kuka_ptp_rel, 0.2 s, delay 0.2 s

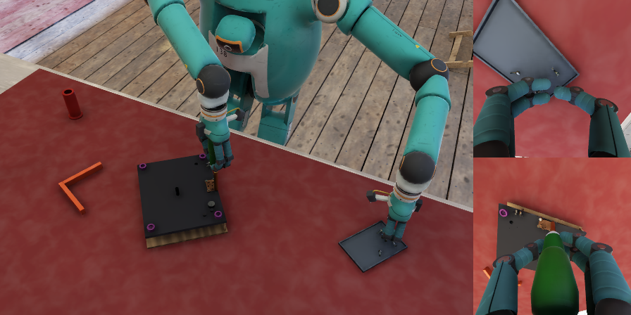R joints 118 7 -110 52 125 -69 -3, 501 117 168, 2 -2 -100, 47 88 0, 19, tips 0 -18 145, 12 19 146, -12 16 146. L joints 24 71 -18 76 -107 82 -173, 403 571 26, 0 0 -100, -99 -15 0, 4, tips 0 11 129, 12 -10 130, -12 -10 130. Torso joints 476. Base. Camera 1147 494 918, -64 -31 -70, -44 90 1

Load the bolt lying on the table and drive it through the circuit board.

R: GRIP(3.6)
L: GRIP(4.2)
